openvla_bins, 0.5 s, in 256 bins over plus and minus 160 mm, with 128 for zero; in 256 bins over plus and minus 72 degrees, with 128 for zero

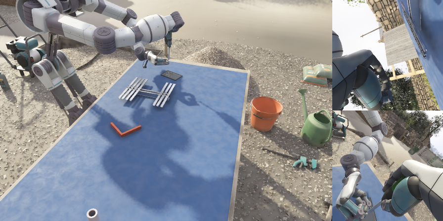R 19 -466 1750, 2 68 73, -20 -72 67, 21, tips 21 38 153, 34 78 154, 8 81 154. L 23 -350 1839, 99 10 2, 1 -35 94, 0, tips 24 -49 133, 28 -64 136, 9 -55 84. Base. Camera 968, 2 -81 -59

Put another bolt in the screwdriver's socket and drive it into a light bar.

127 135 133 128 128 128 13 128 128 128 128 128 128 128 128 128 128 128 128 128 128 128 0 128 128 128 128 128 128 128 128 128 128 128 128
